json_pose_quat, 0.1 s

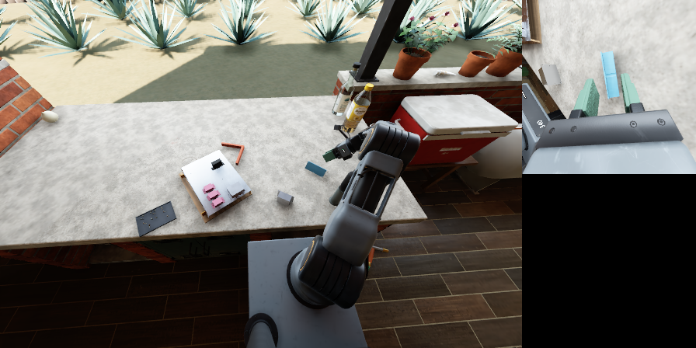R 546 -196 92, 13 66 -74, 69 -60 -41, 37. Base. Head -4 54. Camera 13 161 716, 59 -4 -81, -7 -100 0
{"arm": {"position": [0.546, -0.196, 0.092], "rotation": [0.305, -0.873, -0.329, -0.192], "gripper": 0.037}, "base": [0.000, 0.000, 0.000], "head": [-0.069, 0.943]}

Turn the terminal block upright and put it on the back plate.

{"arm": {"position": [0.546, -0.193, 0.089]}, "head": [-0.071, 0.943]}
